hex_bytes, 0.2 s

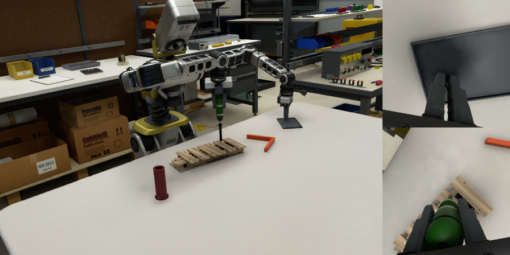R 92 431 1456, 2 97 26, 100 0 -6, 31. L 458 615 1772, -1 100 0, -40 0 -92, 6. Base. Camera 1398, -2 34 94, 100 7 0

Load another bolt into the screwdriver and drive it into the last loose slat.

7F77FD828800800800CED81681184F800800800FF8800800800
